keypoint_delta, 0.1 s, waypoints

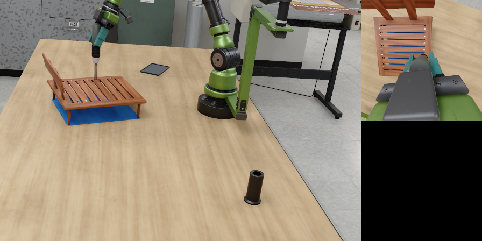R -276 518 1859, -36 90 -26, -60 0 80, 36. Camera 748, 4 40 92, 100 -10 0

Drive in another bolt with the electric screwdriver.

R503482503496500508507500492
